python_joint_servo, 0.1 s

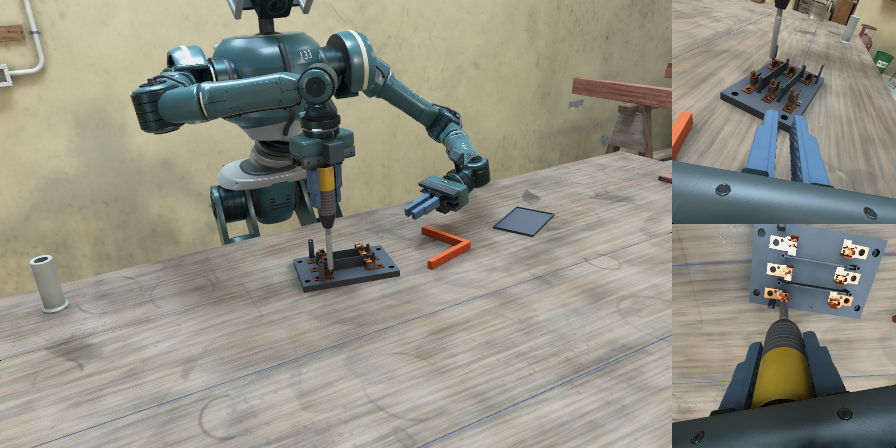R joints 91 21 -84 80 -90 96 -131, 517 -79 186, -1 0 -100, -18 98 0, 35. L joints 19 52 -34 94 -48 55 -89, 444 160 79, 17 -96 -22, -98 -17 0, 13. Torso joints 339. Base. Camera 1364 -434 529, -84 37 -40, 43 90 -6
right.servo_j([1.591, 0.370, -1.471, 1.393, -1.567, 1.681, -2.295])
right.gripper.move(0.035)
left.servo_j([0.325, 0.902, -0.594, 1.644, -0.845, 0.967, -1.548])
left.gripper.move(0.013)
torso.move(0.339)
base.move(0.000, 0.000, 0.000)

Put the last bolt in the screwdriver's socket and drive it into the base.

right.servo_j([1.589, 0.371, -1.473, 1.395, -1.569, 1.678, -2.294])
right.gripper.move(0.020)
